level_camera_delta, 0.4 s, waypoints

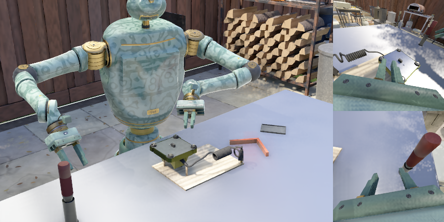R -307 703 1184, 50 71 -49, -54 -18 -82, 58. L 77 705 1478, -12 36 -92, -99 6 15, 15. Base. Camera 1623, -1 40 92, 100 2 0

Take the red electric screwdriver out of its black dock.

R469496453499522477503 L500500500500500499500 B500501500
